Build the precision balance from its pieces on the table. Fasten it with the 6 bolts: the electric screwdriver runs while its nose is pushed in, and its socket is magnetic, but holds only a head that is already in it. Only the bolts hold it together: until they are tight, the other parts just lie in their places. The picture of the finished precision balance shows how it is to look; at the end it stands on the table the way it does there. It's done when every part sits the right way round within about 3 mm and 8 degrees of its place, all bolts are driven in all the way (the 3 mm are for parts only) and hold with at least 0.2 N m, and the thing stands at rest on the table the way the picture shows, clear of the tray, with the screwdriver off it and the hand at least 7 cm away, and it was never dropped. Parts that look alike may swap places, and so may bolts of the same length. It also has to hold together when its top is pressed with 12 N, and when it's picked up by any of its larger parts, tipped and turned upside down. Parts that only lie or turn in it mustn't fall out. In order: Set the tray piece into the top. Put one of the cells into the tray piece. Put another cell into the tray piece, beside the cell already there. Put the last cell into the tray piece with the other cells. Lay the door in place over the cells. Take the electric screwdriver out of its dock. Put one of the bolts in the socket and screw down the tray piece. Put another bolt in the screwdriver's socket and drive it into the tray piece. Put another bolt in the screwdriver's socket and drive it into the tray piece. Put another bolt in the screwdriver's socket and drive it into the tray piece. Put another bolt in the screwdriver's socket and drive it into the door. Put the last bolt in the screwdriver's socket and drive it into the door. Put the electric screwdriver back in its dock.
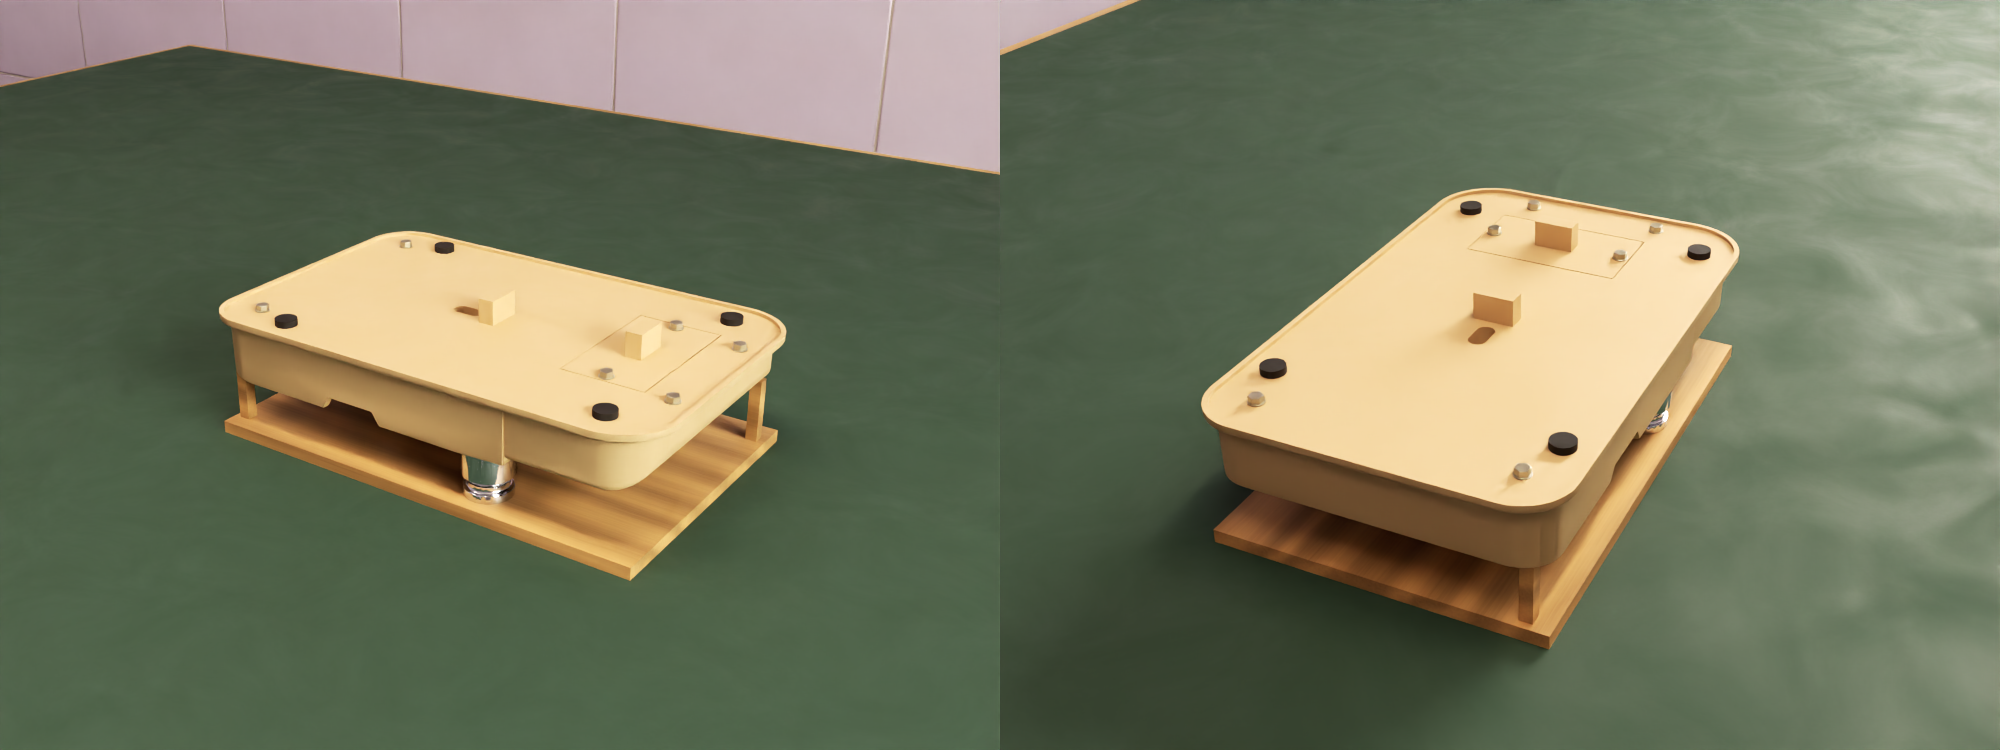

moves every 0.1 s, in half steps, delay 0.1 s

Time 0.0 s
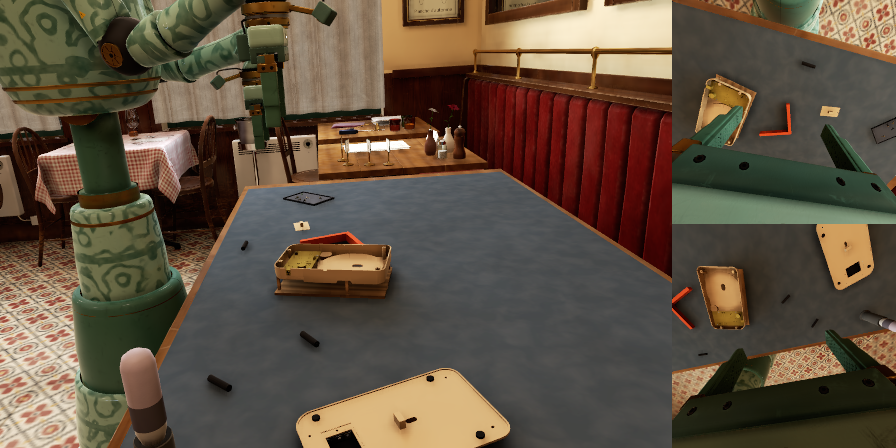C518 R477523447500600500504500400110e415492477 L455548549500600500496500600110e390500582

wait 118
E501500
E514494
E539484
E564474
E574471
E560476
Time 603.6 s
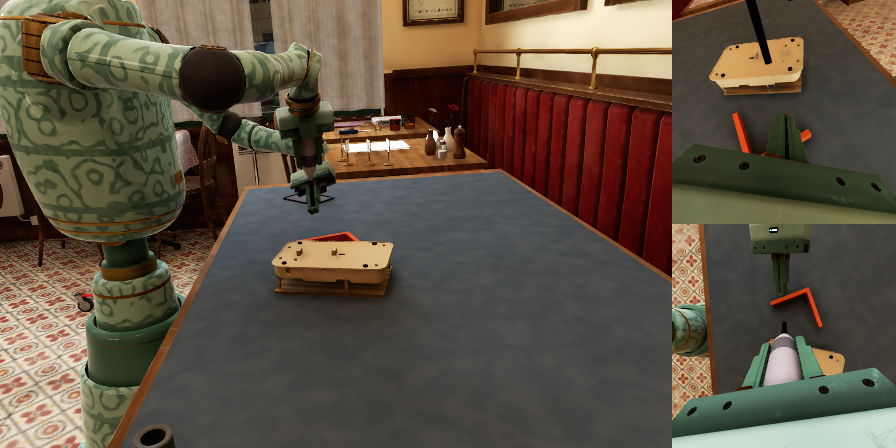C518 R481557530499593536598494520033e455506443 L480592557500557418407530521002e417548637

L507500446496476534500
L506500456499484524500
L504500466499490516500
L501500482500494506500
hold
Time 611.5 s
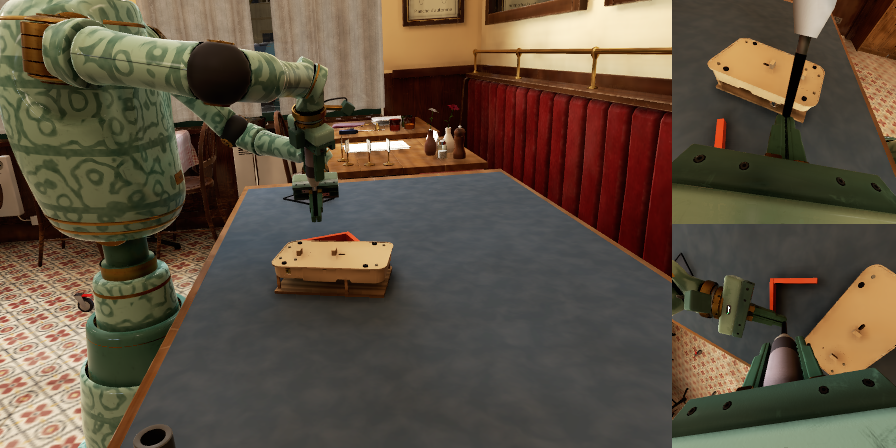C518 R484564533498593536556531423033e457504446 L482593543501554416400501499001e422550629

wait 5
L500498500500500500515
L500500500500500500506
R498496500 L498500500500500500513
hold
hold
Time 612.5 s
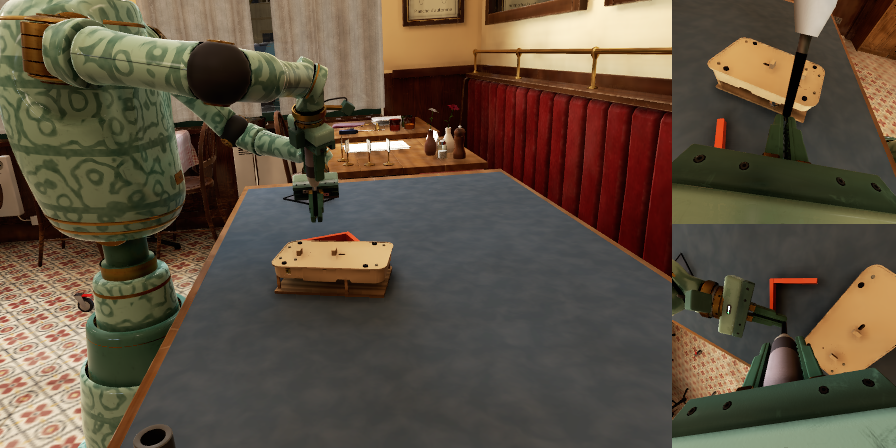C518 R484564532498593536556531423033e457504446 L482593543501554416400501499006e422550629

R500498500
hold
L500498500
hold
L500498504
R498496498 L500496508
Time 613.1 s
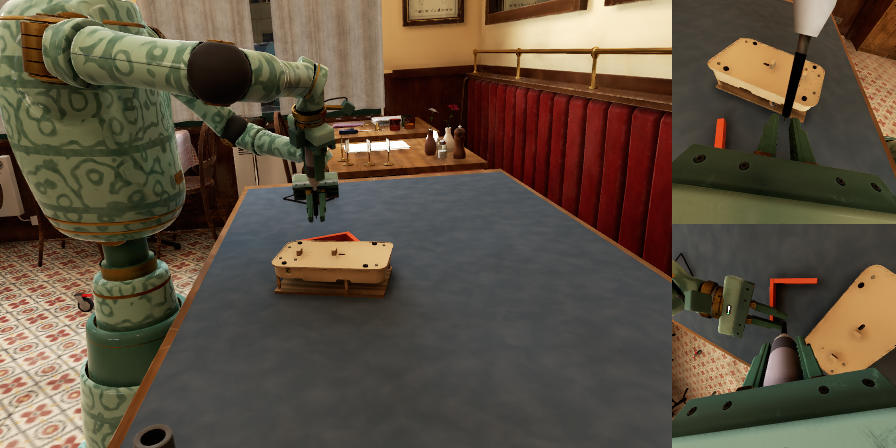C518 R484564533498593536556531423033e457504446 L482593543501554416400501499016e422550629

R498490496 L497488520500504494500
R498480492500498498500 L496480532501508486500
R497472488498492496500 L494476544503516478500
R493466480494484494500 L492472552507522470500
R489466469486474491500 L491466562510530460500
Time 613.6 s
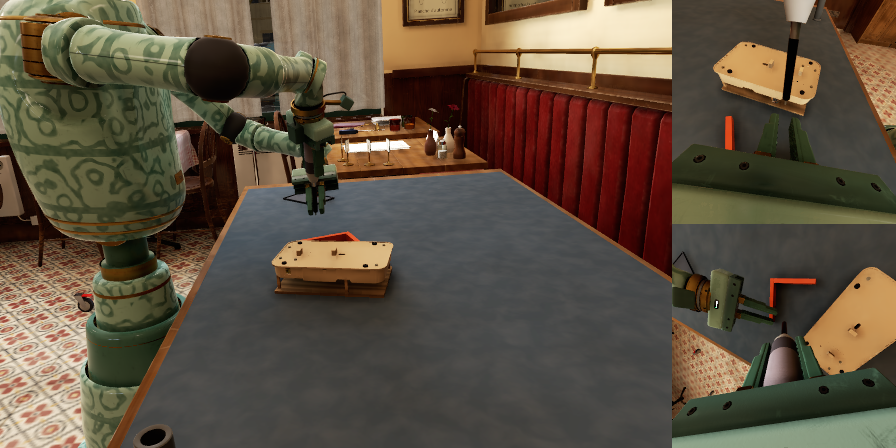C518 R484560531498594535559529425033e457502445 L482589550501555416401510506016e421548634

R484466463480464489500 L489460572514536453500
R480478459474454489500 L484456577518542449500
R476496459473448489500 L482456579522546449500
R478514463472452491500 L478456579524548451500
R481526469476460493500 L478456579526548455500
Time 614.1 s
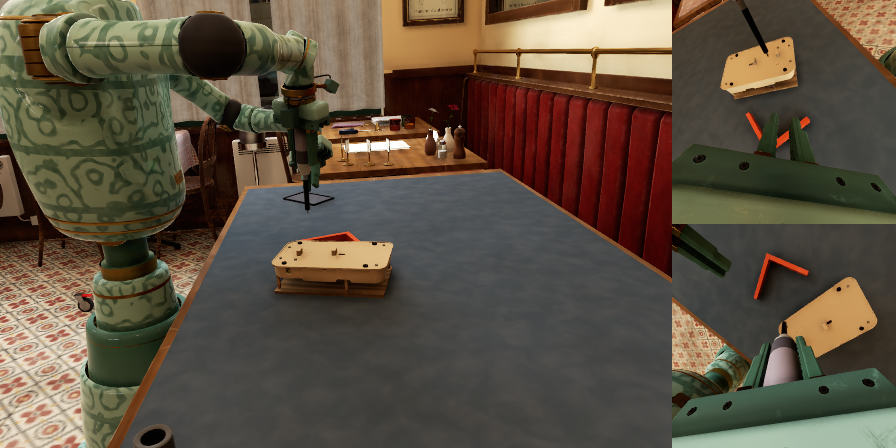C518 R479554521499599517584510447033e457495443 L478579569500567425422547542016e417539648

R485534477484470495500 L478456583530550459500
R489538485490478498500 L478454591532552461500
R492526492494488500500 L478452591532554463500e482452537
R496510496 L478448591534558468500
L476452591533560472500
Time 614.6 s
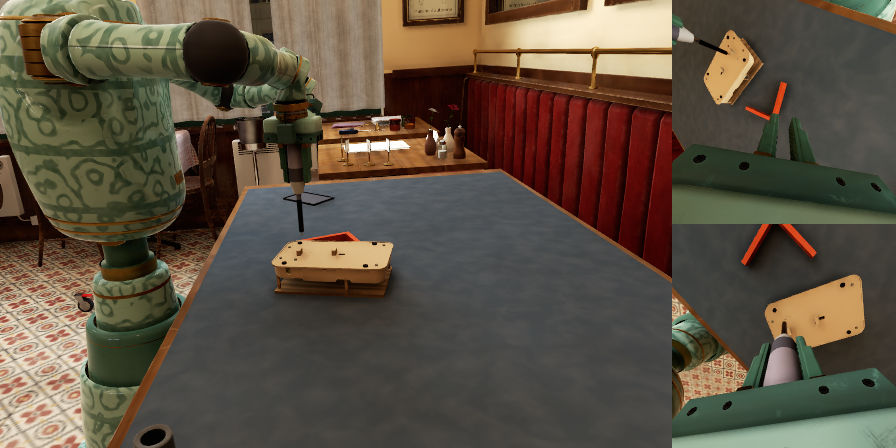C518 R476563516500600503595501469033e457498445 L473567590500583444467552578016e412525661

L476460591533560476500
R498498500 L476464589533560480500
L474462587531564481500
L476462583529566485500
L478468577527566487500
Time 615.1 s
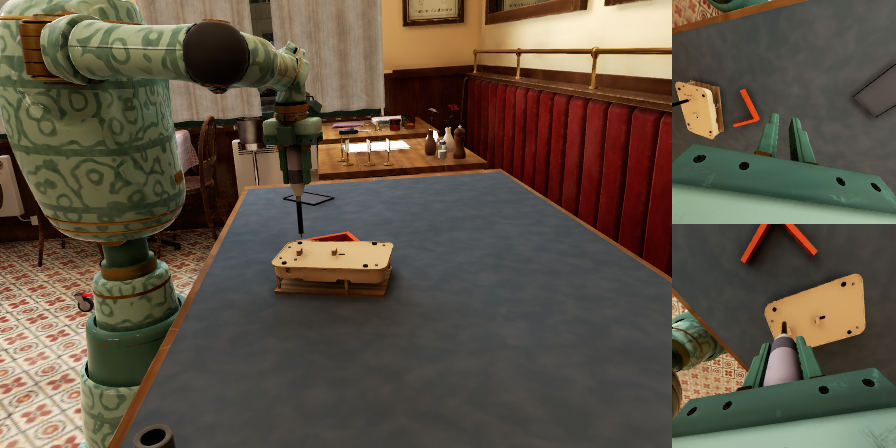C518 R476563516500600503595501470033e457498445 L467556614499596472527527592016e406512668

L483478571524566491500
L483488567522566493500
L487496559516560497500
L488502549512550499500
L490510538508536498500
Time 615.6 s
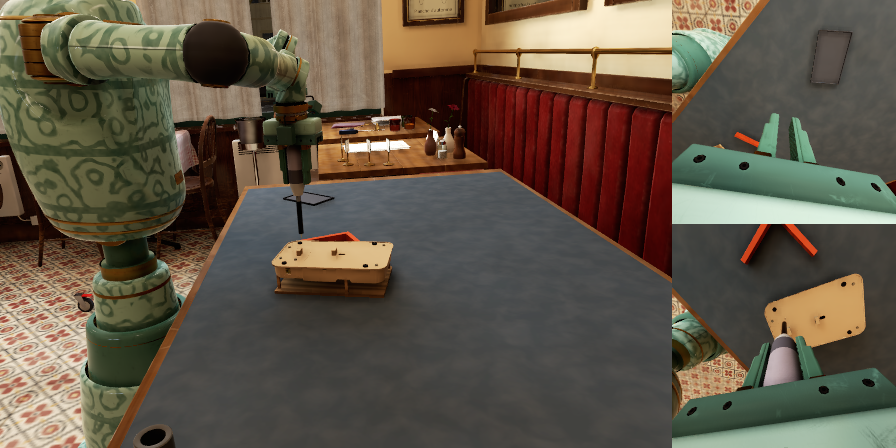C518 R476563516500600503595501470033e457498445 L462549636500600496582503557016e399506672

L493516530506526498500e482504503
L495514520504516500500
hold
L500500500
hold
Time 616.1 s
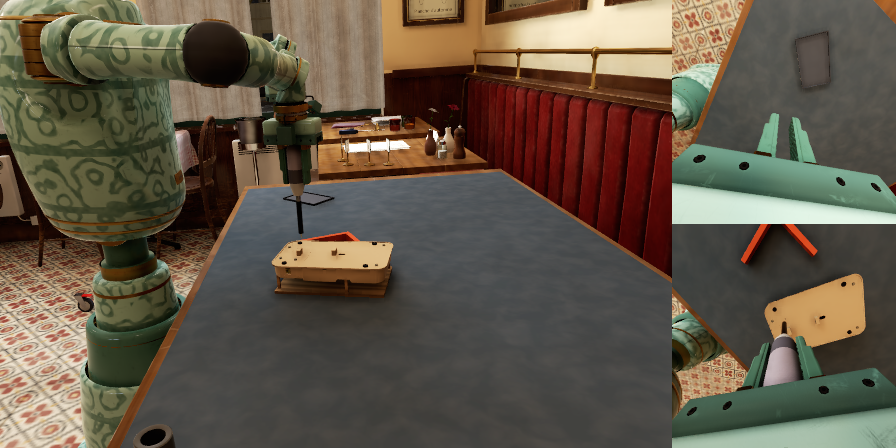C518 R476563516500600502595501470033e457498445 L460552642500600501593500538016e395506673

hold
hold
hold
hold
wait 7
R500504500
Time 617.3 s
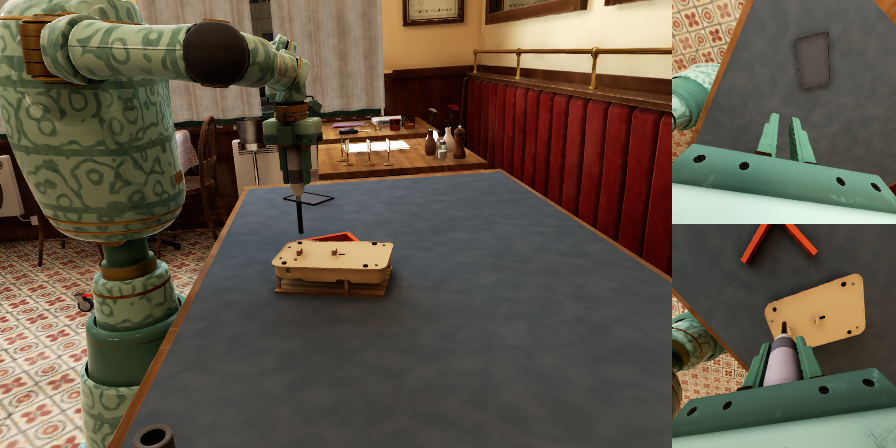C518 R476563516500600503595501470033e457498445 L460552642500600501592500538016e395506673

R500512500500500498500
R502518498
R502520500
R502516500
R500510500
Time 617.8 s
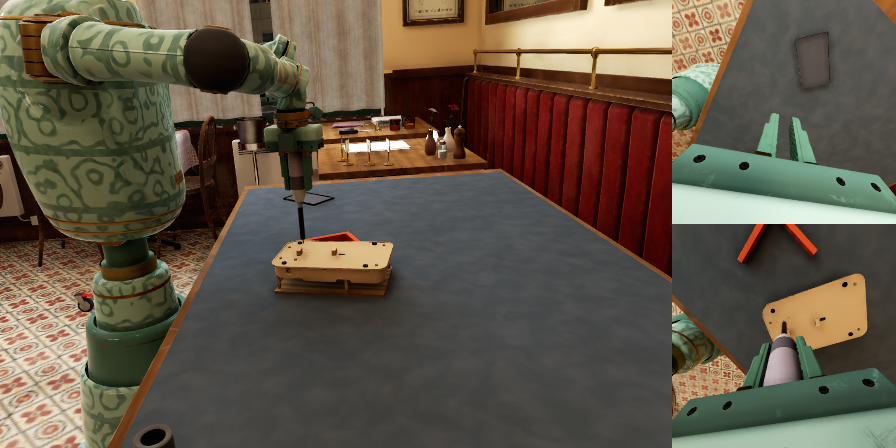C518 R476567515501600502595500470033e457500445 L460552642500600501592500538016e395506673

R498506500
R500504500
hold
hold
hold
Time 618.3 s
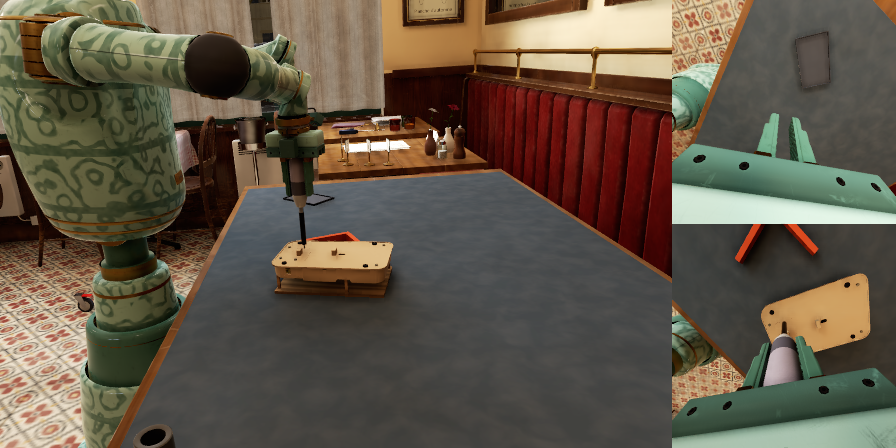C518 R477570516501600503595500470033e457502445 L460552642500600501592500538016e395506673

hold
R498498498
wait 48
R498498502
R496498502
hold
R498500500
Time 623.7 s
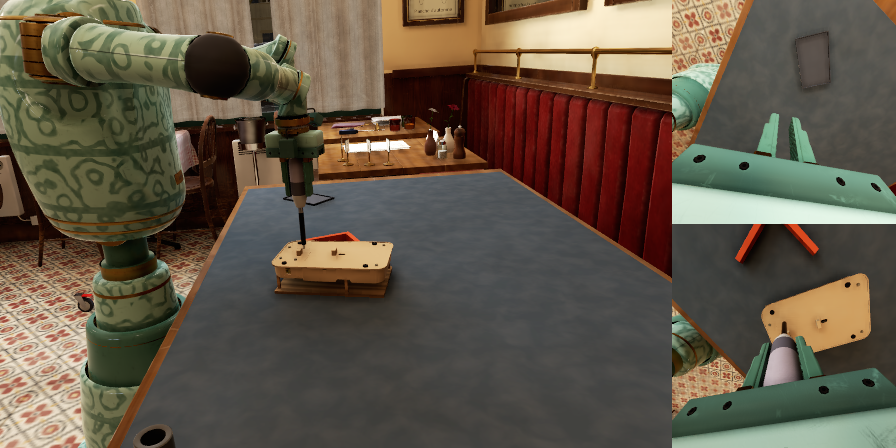C518 R476570516501600503595500470033e457502445 L460552642500600501592500538016e395506673

hold
hold
R500498500
R500500500
hold
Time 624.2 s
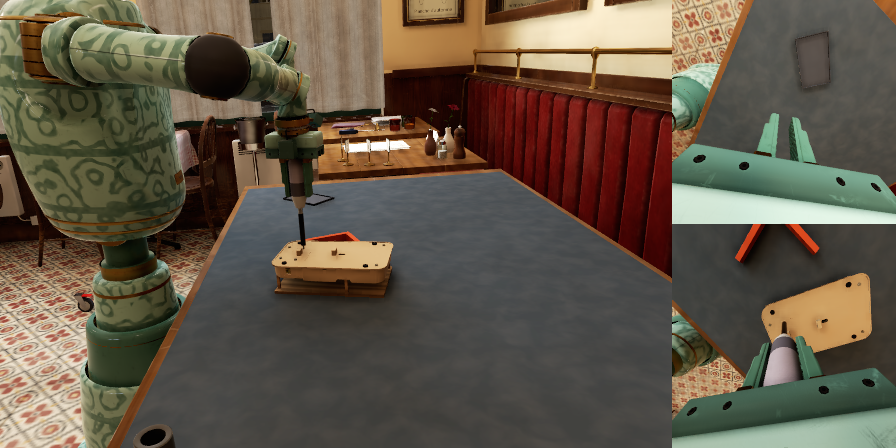C518 R476570516501600502595500470033e457502445 L460552642500600501592500538016e395506673

R498500500
hold
hold
R500498500
hold
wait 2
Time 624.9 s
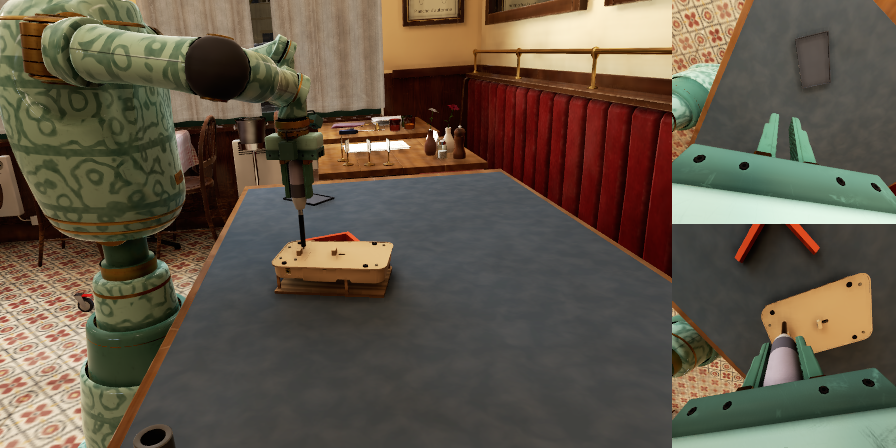C518 R476571516501600502595500470033e457503445 L460552642500600501592500538016e395506673

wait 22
R498502500
R498506500
R500510500
R500510500
R500508500 L500500500
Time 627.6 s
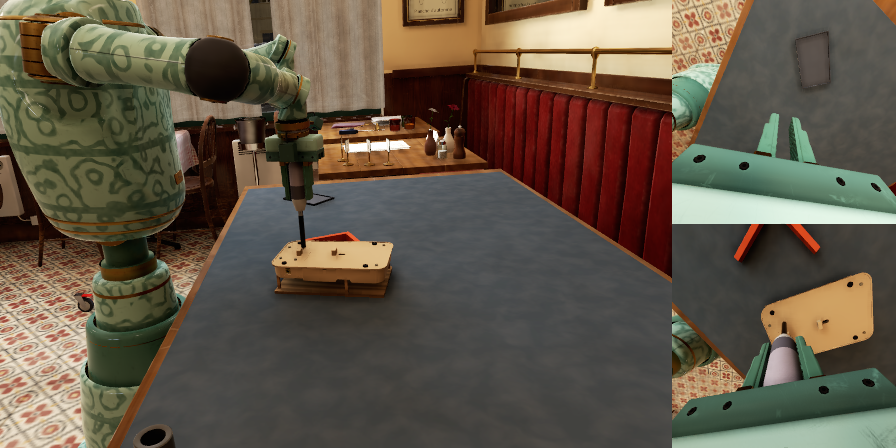C518 R476572516501600502595500470033e457503446 L460552642500600501592500538016e395506673

hold
R498508500
hold
R500508500
R500508500
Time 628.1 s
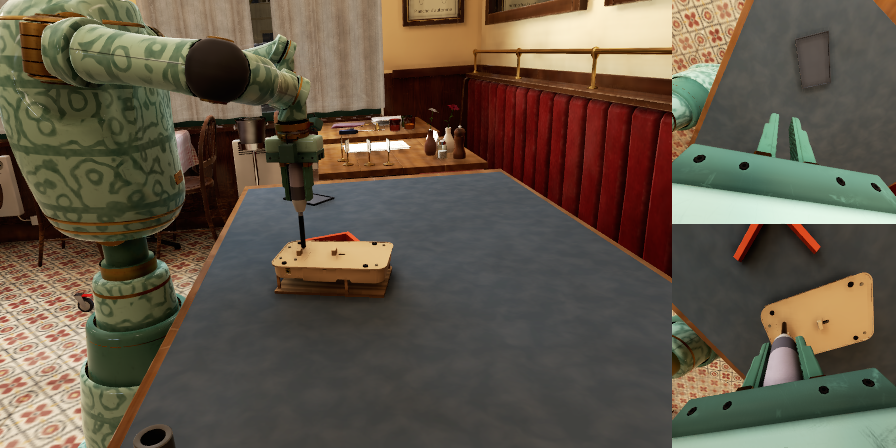C518 R476572516501600502595500470033e457504446 L460553642500600501592500538016e395506673

hold
R498508500
hold
R500508500
R500508500
